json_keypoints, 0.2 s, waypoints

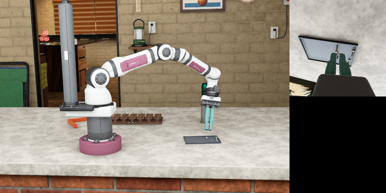R 171 -440 46, -46 10 -88, 5 -99 -14, 6. Camera -1460 -347 487, 98 11 -18, 11 -99 -2
{"arm": {"points": [226.8, -452.9, 152.0, 170.5, -427.5, 48.4, 171.8, -453.3, 44.6]}}

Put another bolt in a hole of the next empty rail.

{"arm": {"points": [249.6, -411.8, 189.5, 215.6, -381.4, 78.1, 219.5, -400.6, 73.5]}}
